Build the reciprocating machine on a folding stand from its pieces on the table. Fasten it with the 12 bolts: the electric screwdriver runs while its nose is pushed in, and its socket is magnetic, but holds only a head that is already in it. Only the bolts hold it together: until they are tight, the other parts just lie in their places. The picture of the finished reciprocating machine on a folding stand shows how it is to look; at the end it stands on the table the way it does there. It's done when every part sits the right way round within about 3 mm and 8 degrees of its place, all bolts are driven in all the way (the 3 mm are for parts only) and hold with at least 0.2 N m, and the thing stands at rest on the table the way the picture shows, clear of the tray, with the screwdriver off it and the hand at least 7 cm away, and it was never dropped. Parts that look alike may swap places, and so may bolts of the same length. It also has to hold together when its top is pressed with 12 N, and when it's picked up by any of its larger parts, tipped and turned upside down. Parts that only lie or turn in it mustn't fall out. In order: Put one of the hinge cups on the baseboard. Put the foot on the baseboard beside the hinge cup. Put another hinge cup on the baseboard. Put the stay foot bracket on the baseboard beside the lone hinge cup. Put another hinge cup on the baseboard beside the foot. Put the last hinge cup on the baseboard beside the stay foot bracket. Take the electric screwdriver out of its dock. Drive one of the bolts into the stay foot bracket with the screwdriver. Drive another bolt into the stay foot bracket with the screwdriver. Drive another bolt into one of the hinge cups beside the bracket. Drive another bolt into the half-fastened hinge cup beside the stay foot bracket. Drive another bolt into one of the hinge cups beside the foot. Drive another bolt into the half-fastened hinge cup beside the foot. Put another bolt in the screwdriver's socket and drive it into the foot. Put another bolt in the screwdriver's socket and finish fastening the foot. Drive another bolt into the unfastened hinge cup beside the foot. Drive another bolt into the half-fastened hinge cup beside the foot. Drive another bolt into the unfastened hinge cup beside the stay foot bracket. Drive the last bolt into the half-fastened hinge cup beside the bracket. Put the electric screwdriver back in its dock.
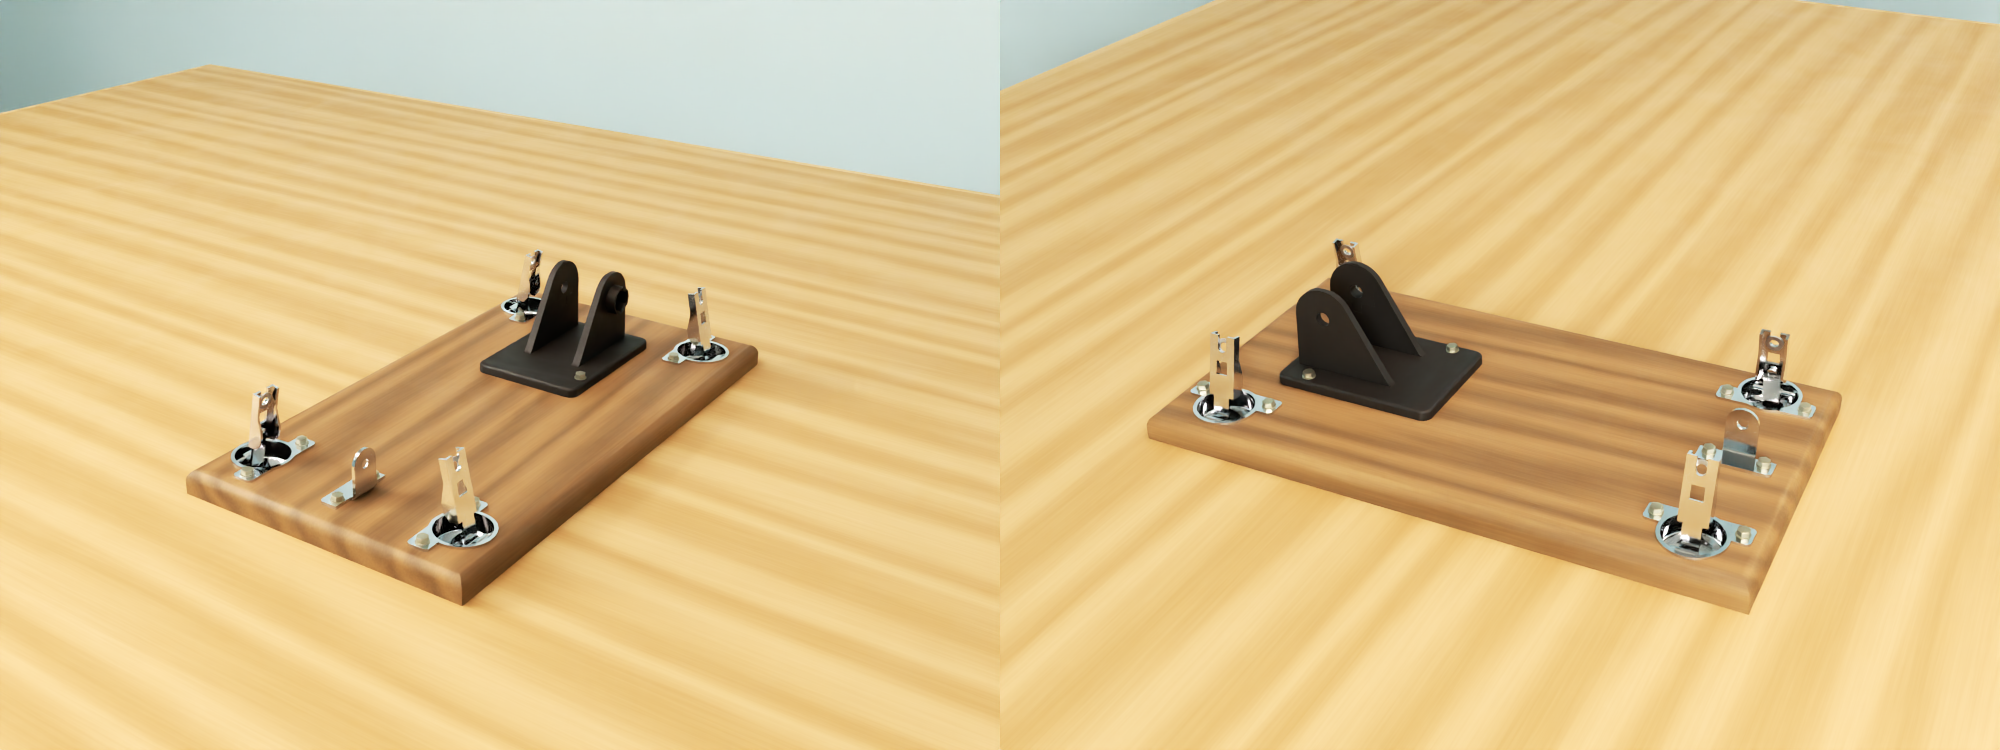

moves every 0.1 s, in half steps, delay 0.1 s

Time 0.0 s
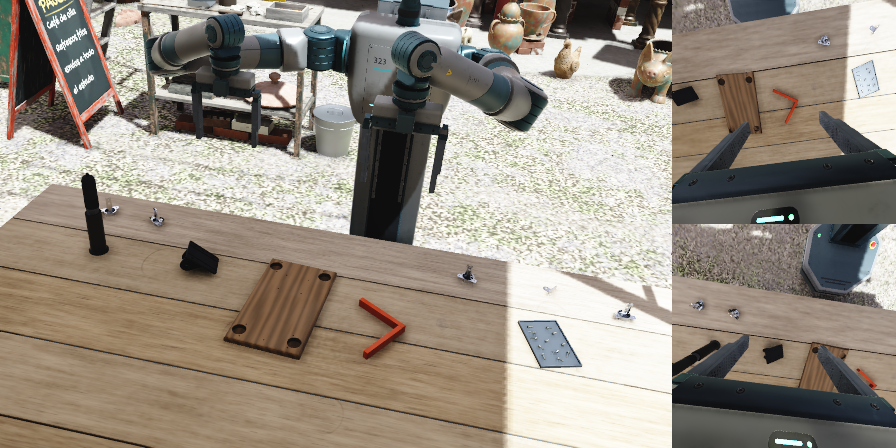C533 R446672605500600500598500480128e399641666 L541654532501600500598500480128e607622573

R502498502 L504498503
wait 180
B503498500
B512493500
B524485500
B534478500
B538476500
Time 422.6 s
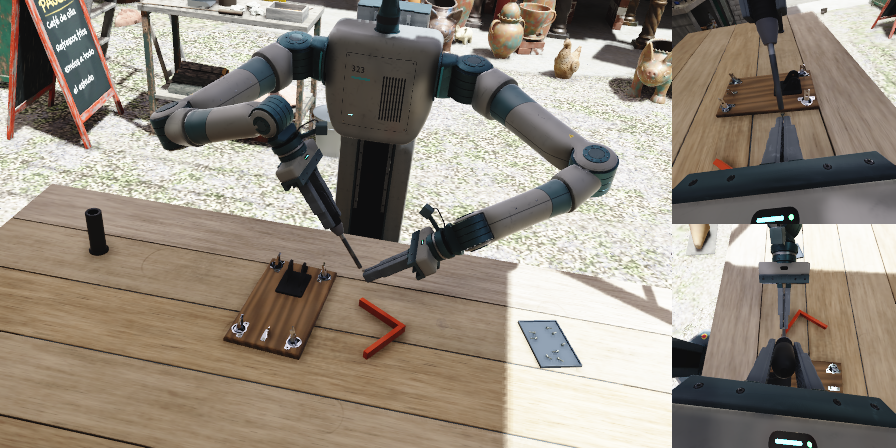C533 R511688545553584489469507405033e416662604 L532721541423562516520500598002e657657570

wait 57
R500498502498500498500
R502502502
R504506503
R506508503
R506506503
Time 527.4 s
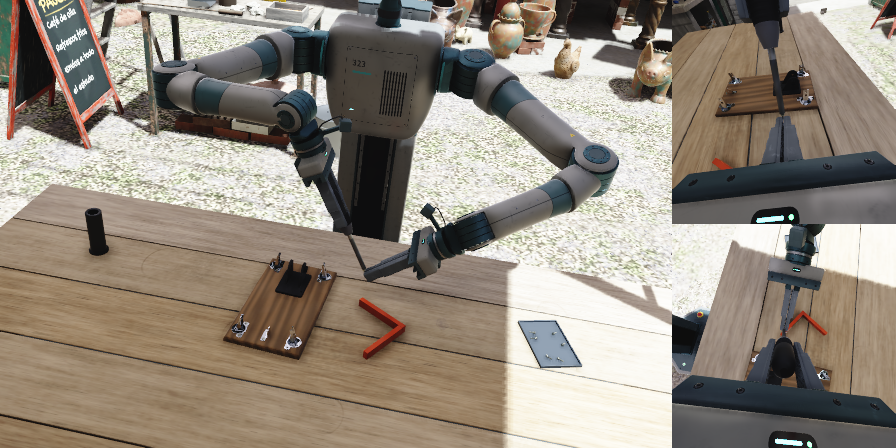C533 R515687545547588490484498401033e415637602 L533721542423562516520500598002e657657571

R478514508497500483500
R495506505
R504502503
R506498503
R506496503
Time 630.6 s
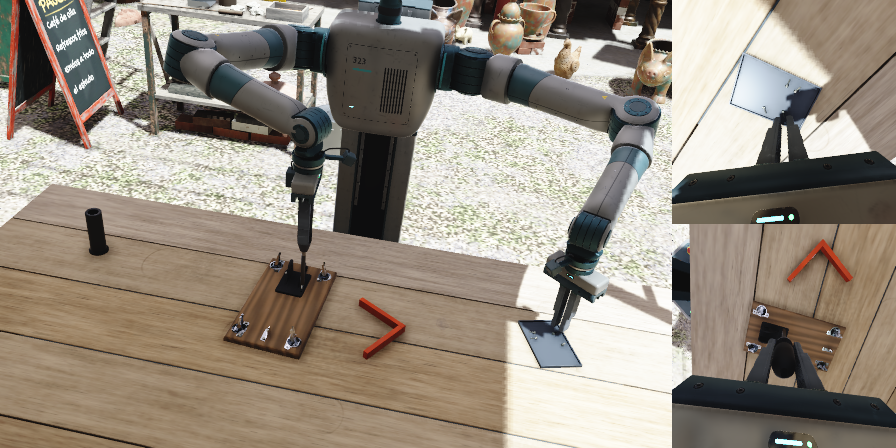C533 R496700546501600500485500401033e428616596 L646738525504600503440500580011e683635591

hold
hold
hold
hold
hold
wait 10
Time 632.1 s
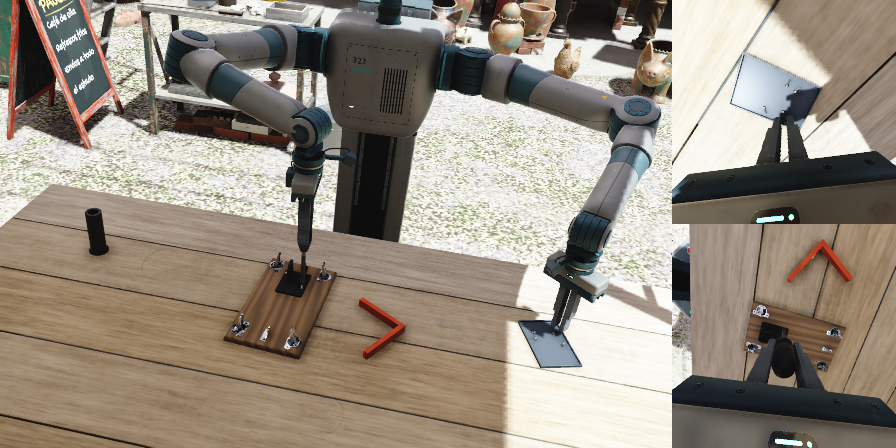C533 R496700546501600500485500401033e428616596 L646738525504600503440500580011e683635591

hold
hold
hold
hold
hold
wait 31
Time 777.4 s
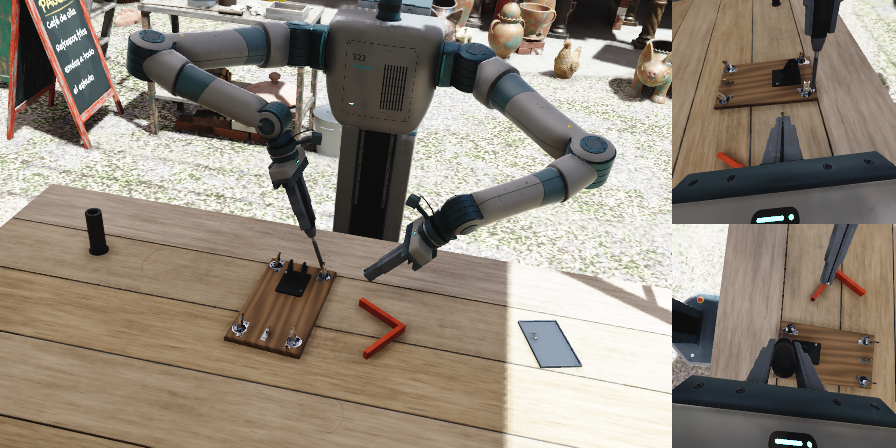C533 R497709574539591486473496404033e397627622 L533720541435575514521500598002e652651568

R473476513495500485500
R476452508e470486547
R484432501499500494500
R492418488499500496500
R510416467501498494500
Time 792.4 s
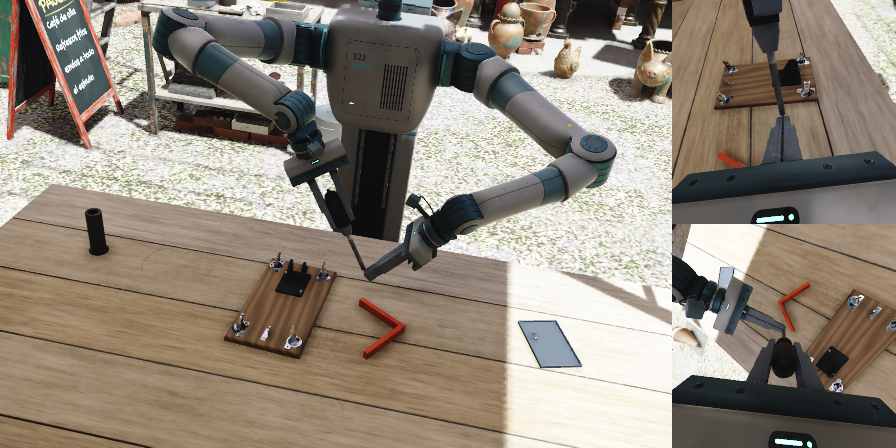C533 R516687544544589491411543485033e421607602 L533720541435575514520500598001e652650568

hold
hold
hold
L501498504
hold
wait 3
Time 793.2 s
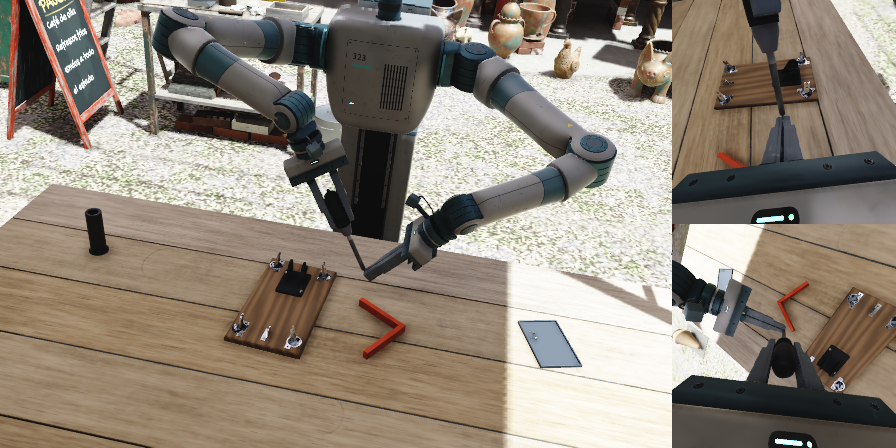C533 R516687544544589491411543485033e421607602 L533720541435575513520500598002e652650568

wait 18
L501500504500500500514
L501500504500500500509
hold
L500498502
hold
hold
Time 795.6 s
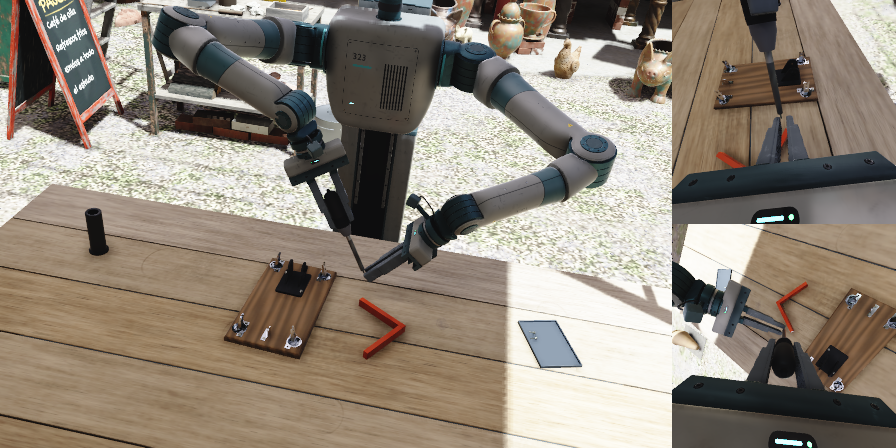C533 R516687544543590490410542485033e421606602 L533720541435575513520500598011e652650568

L500496502
L502496500
R497494506 L508494500498502500500
R495488507500500502500 L521490498496504499500
R488484512501500506500 L531488496492510500500
R479480522503500515500 L542490494486516499500
R473484533505500525500 L546496493478524500500
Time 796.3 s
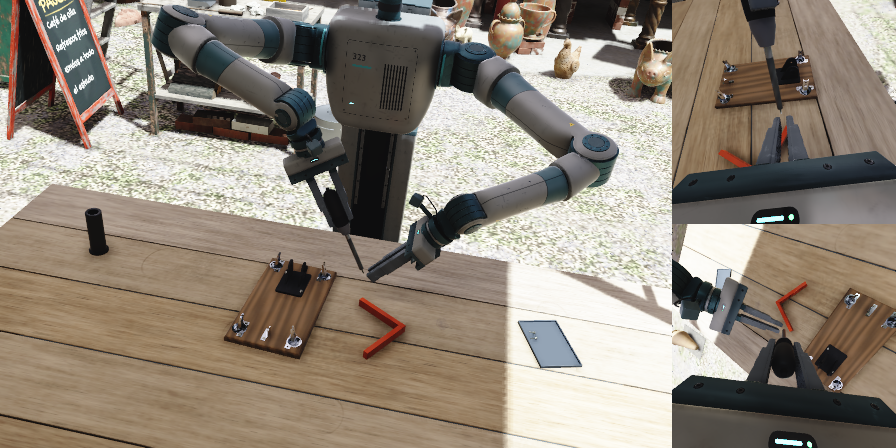C533 R515686545542590490410540486033e421604603 L536719541435575514523503597011e655650569

R469488545507500536500 L551500492472532499500
R466498550510500543500 L550504493467536500503
R467508555511500547500 L550504493467538500500
R470522551509500547500 L550506493467540500497
R475538546508500540500e570466473 L550506493467540500500
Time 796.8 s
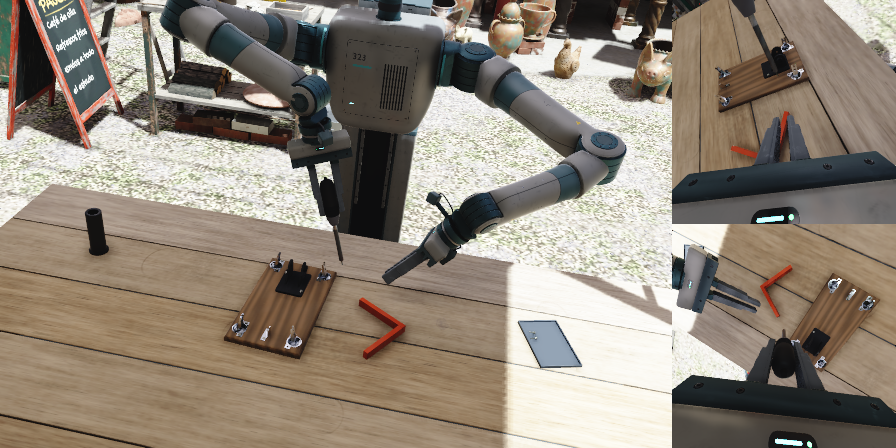C533 R509685553518598496402517487033e431592601 L546720539438578513544521588012e660650573

R483554537506500532500 L550506493468540498500
R489566524 L552506494468540498500
R495566515 L550506493468540498500
R496556509501500504500 L551506492468540498500
R498538508 L551506492470540498500
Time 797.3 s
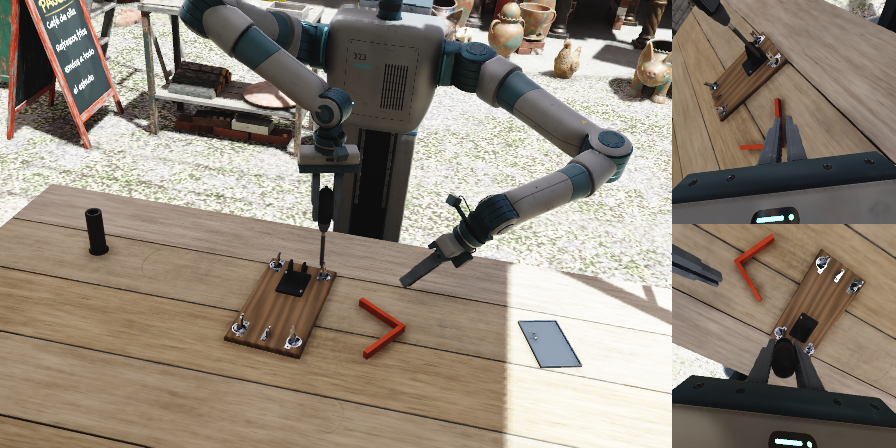C533 R506697559501600499401501487033e439593596 L556721537442581512565537566008e665650576

L550506493470542498500
L552506496470542498500
L552506496470542498500e518494514
L552504494470542498500
L550504493472542499500
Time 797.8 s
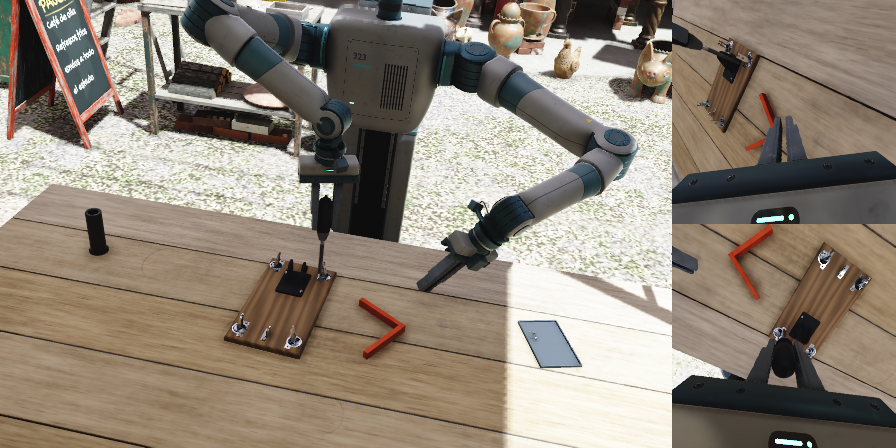C533 R507701559500600499401500487033e439594595 L567723535446583511580548536008e670650580

L553504492472542497500
L550504493472544497500
L550504493472544497500
L550504493472544497500
L550504493472544497500
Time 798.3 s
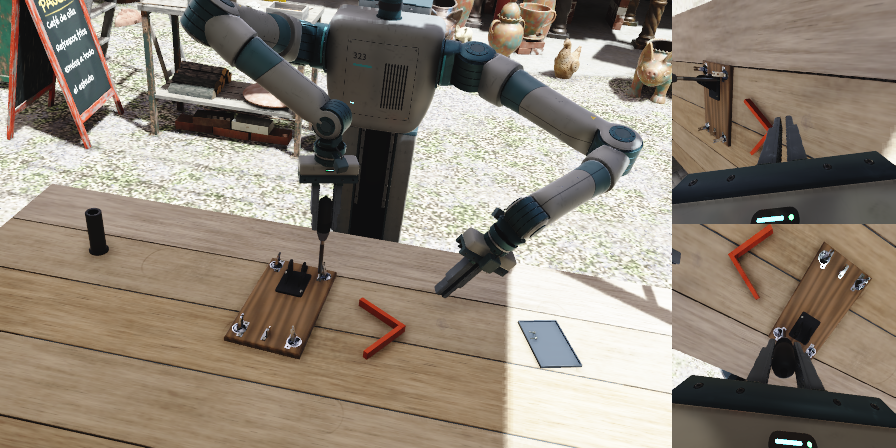C533 R506701559500600499401500487033e439594595 L577724533450586510586550502008e673650583

L550504493474544497500
L550504493474544497500
L552506494474544497500
L552506494474544497500
L552504494476544497500
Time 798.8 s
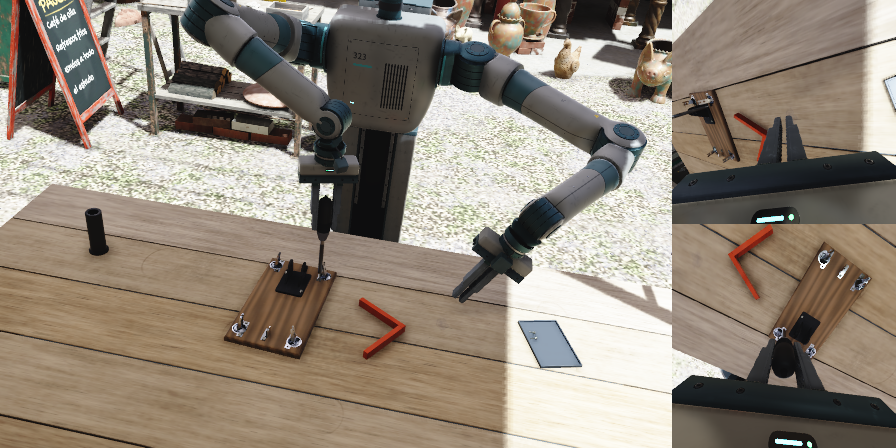C533 R506701559500600499401500487033e439594595 L587725531454588509583546468008e677650586

L552504494476546497500
L552504494476546497500
L550504493476546497500e511494508
L550504493476546495500
L550504495476546495500
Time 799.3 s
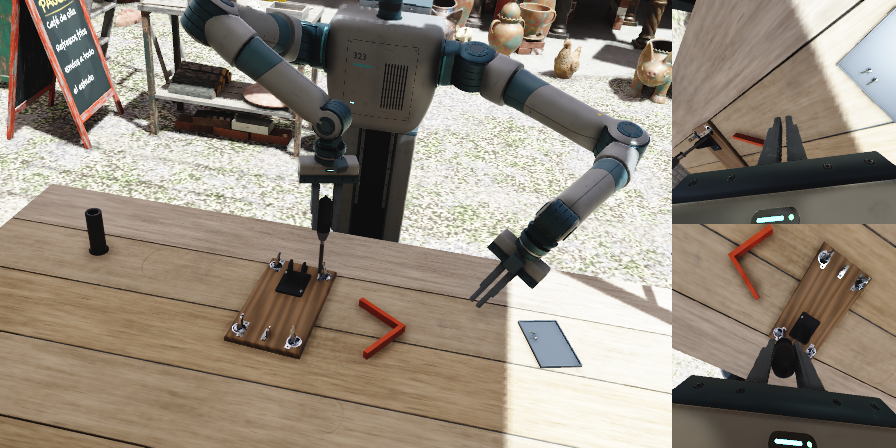C533 R506701559500600499401500487033e439595595 L597727530458590508568537437008e680649589

L550504493476546495500
L550506493478546496500
L550506493478546496500
L550506493480546496500
L552506494480546496500
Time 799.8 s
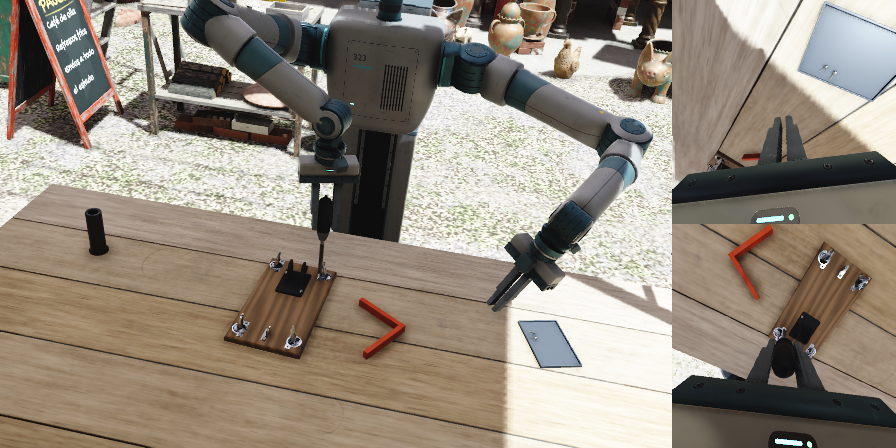C533 R506701559500600499401500487033e439595595 L607728528462592507545524414008e682648592

L552506494480546496500
L553506492480548496500
L550508493481548494500
L550508493481548494500e503496505
L550510495481546494500
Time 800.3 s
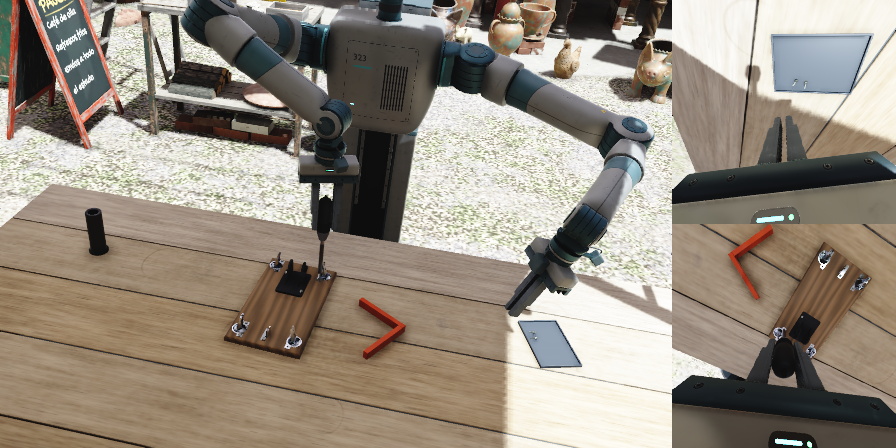C533 R506701559500600499401500487033e439595595 L618730526467594506516512402008e684649594

L548510495483544495500
L544516496485540495500
L533524496488532498500
L523530498492522498500
L510528500
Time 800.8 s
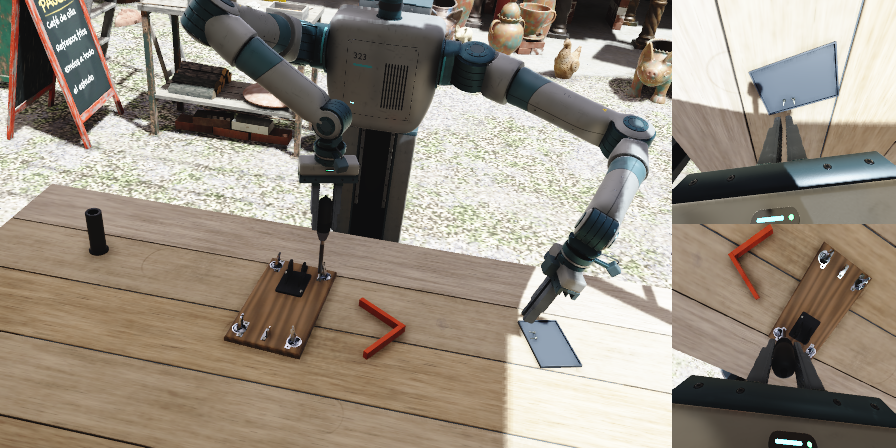C533 R506701559500600499401500487033e439594595 L626734525471595505489501401008e685649595

L504522501
hold
hold
hold
hold
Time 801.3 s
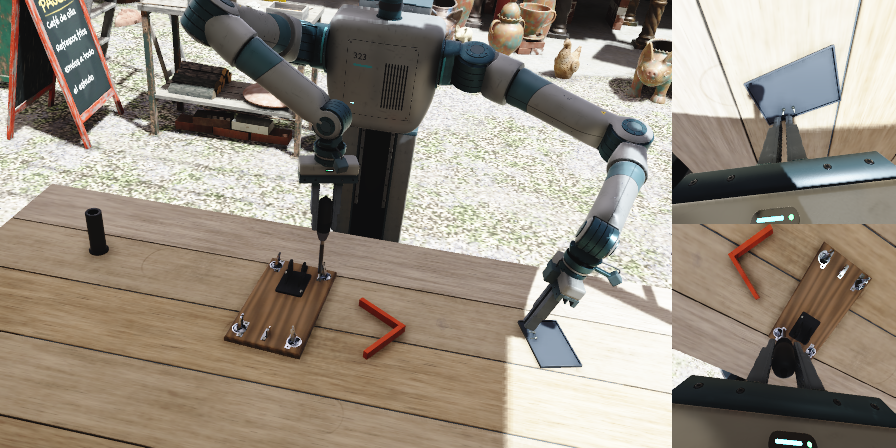C533 R506701559500600499401500487033e439594595 L627737525471596505485500401008e684650595

hold
hold
hold
hold
hold
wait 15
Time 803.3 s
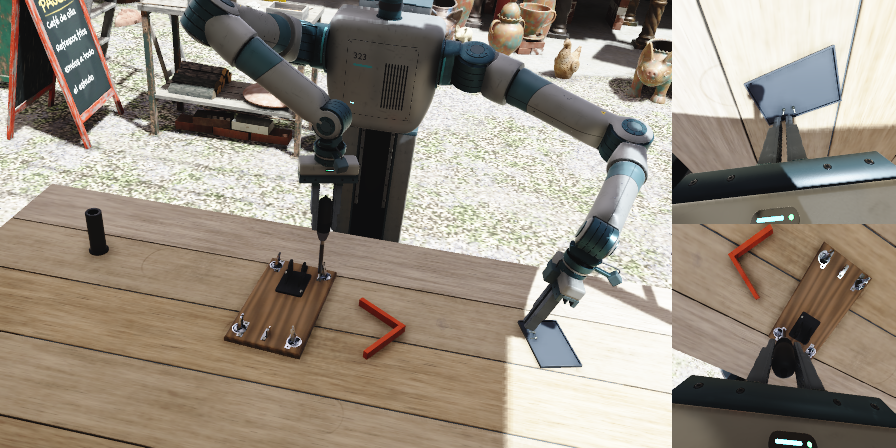C533 R506701559500600499401500487033e439594595 L627737525471596505485500401008e684650595

hold
hold
hold
hold
hold
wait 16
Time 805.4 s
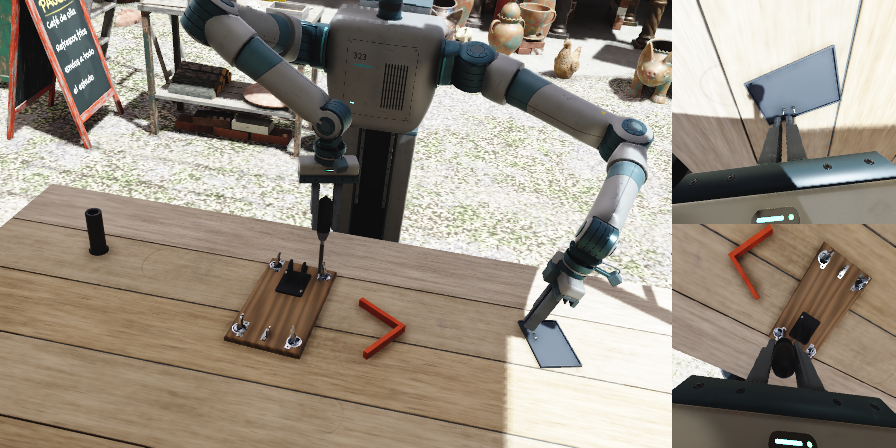C533 R506701559500600499401500487033e439594595 L627737525471596505485500401008e684650595

hold
hold
hold
hold
hold
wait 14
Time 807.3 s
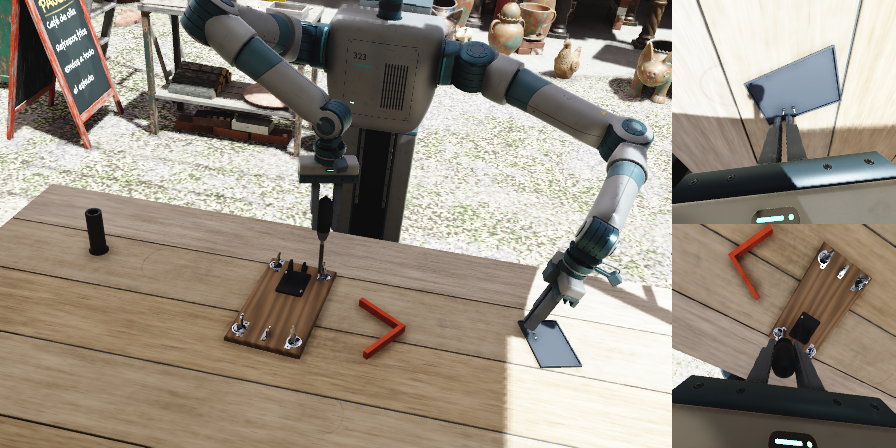C533 R506701559500600499401500487033e439594595 L627737525471596505485500401008e684650595

R500498502 L498500502
R498502502 L498506502498498500500
R498506502498500500500 L498512502
R498508502 L500516502
R497508504 L500516502
R499508504 L500514502
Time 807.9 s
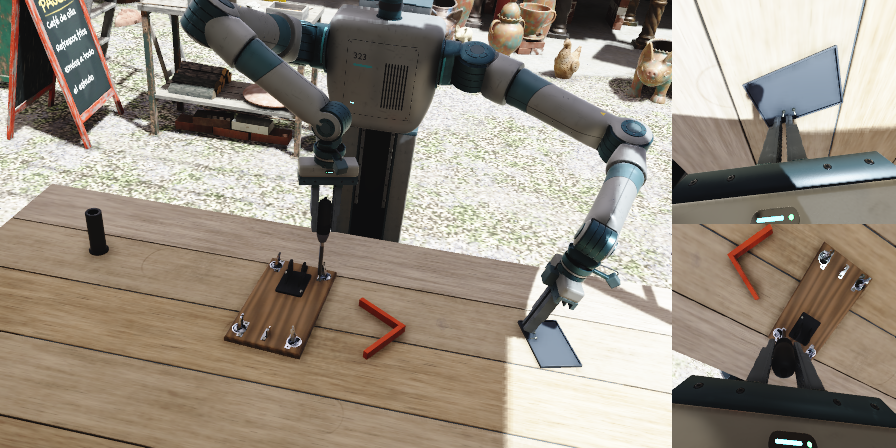C533 R506702559500600499401500487033e439595595 L627740525471596504486500401008e684651595

R500506502
R500506502 L500504502
R500504502
hold
hold
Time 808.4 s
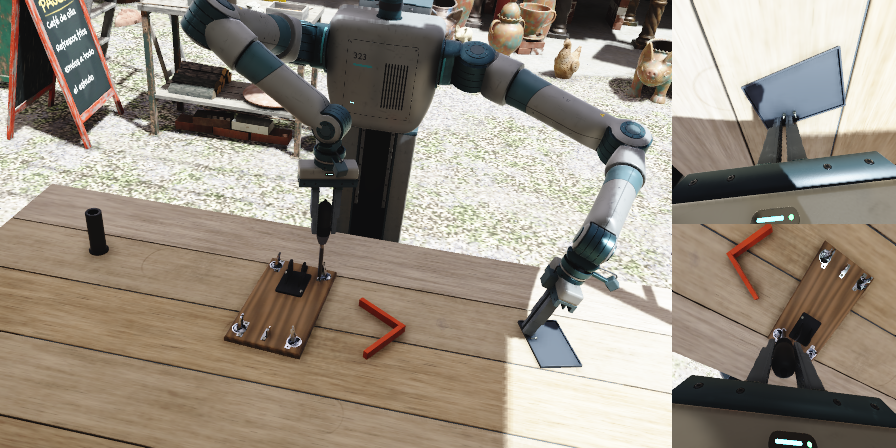C533 R506703559500600499401500487033e439596594 L627741525471596504486499401008e684652595

hold
R498502502
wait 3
R500500502
R502496502
R502494502
R501496504
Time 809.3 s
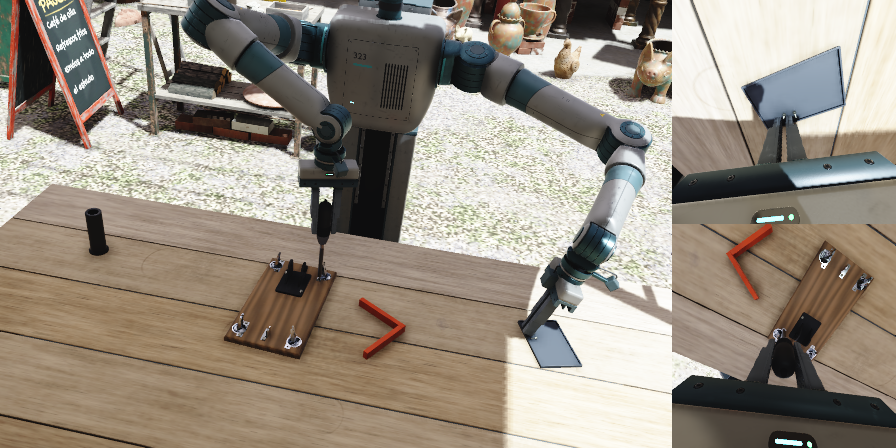C533 R507703559500600499401500487033e440596594 L627741525471596504486500401008e684652595

R497496506
R495498505
hold
R494498501
R496498499
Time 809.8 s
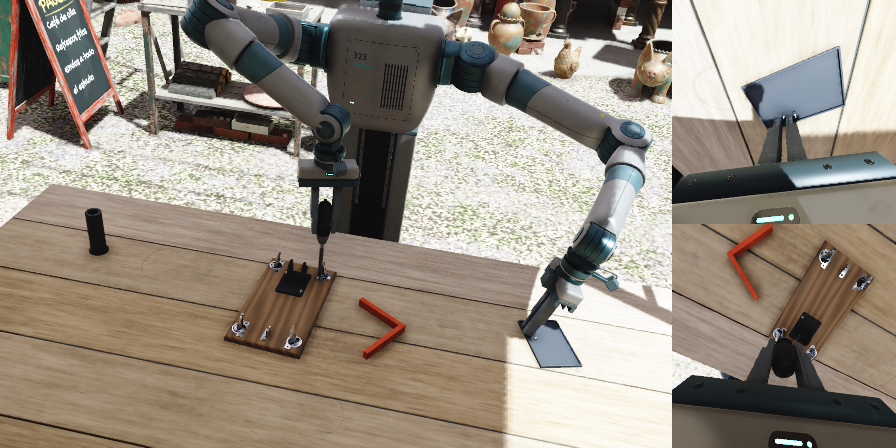C533 R506703559500600499401500487033e439596595 L627741525471596504486500401008e684652595

R498498498
hold
R504496501
R504496503
R501496506
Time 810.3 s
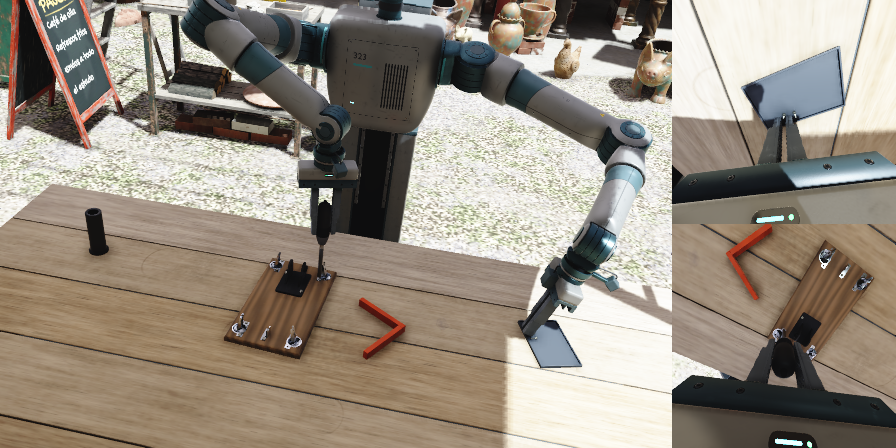C533 R506703559500600499401500487033e440596594 L627741525471596504486500401008e684652595

hold
R495498505
hold
R498500502
hold
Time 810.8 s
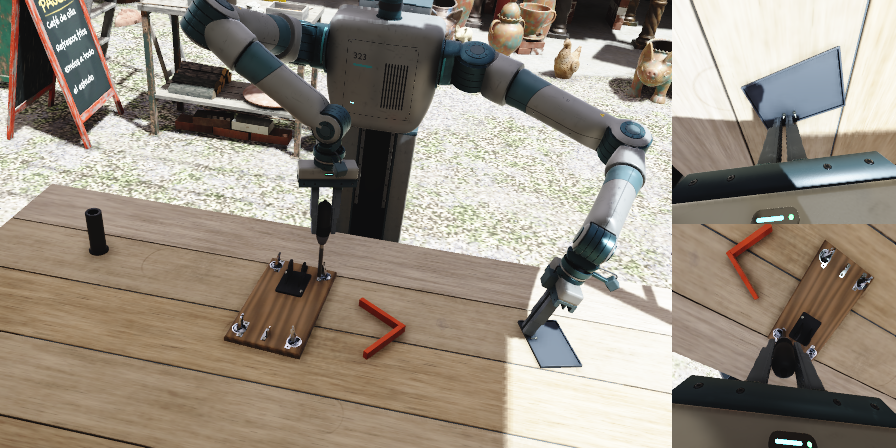C533 R506704559500600499401500487033e439596595 L627741525471596504486499401008e684652595

hold
R500498502
hold
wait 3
L500498502500498500503
R500498502 L500498502500498500503
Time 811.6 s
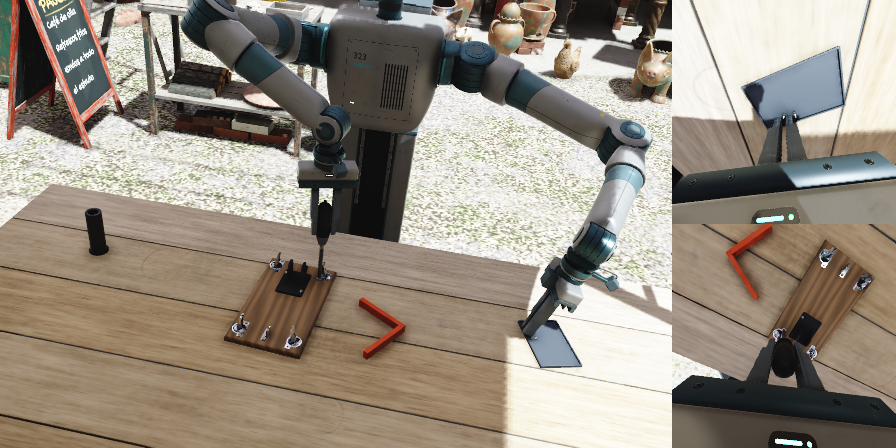C533 R506704559500600499401500487033e439596594 L627741525471596504486500401008e684652595

R498502500 L500498502500500500489
R500504500
R502504500 L498498502
hold
R501498504
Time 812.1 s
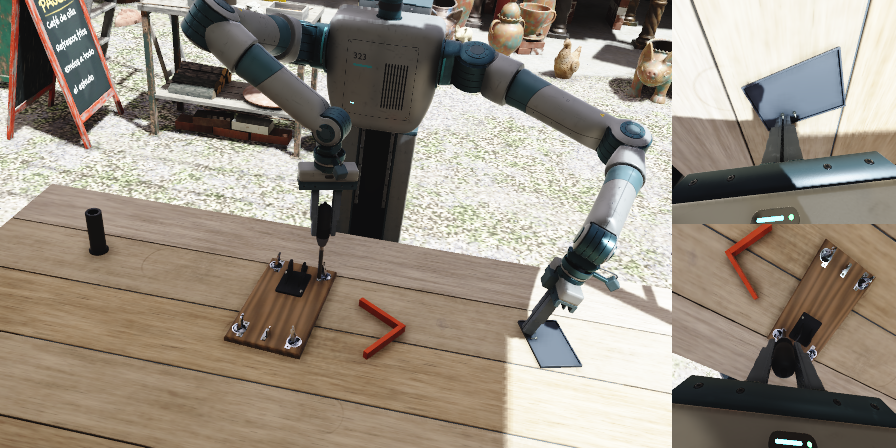C533 R507705559500600499401500487033e440597594 L627741524471596504486500401002e684652595

R497498504498500498500
R495498503
R496496501
R498496500
hold
